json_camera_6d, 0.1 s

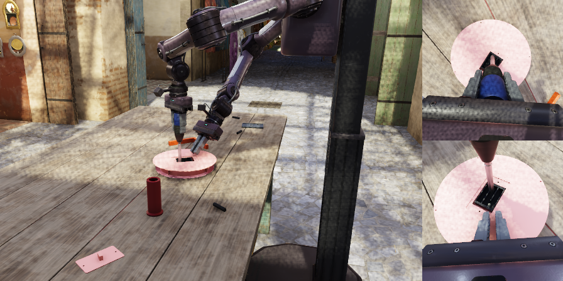R -61 39 1415, -51 82 -27, -71 -21 67, 10. L -116 -43 1332, -1 96 30, -64 -23 73, 37. Base. Camera 1273, 1 -96 -30
{"right": {"position": [-0.061, 0.039, 1.415], "rotation": [-0.492, -0.534, -0.688, -0.709, -0.213, 0.672], "gripper": 0.010}, "left": {"position": [-0.116, -0.043, 1.332], "rotation": [-0.767, 0.186, -0.615, -0.642, -0.231, 0.731], "gripper": 0.037}, "base": [0.000, 0.000, 0.000]}

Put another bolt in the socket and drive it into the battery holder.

{"right": {"position": [-0.061, 0.044, 1.417], "rotation": [-0.492, -0.534, -0.688, -0.709, -0.213, 0.672], "gripper": 0.010}, "left": {"position": [-0.116, -0.039, 1.333], "rotation": [-0.766, 0.183, -0.616, -0.642, -0.233, 0.730], "gripper": 0.000}, "base": [0.000, 0.000, 0.000]}
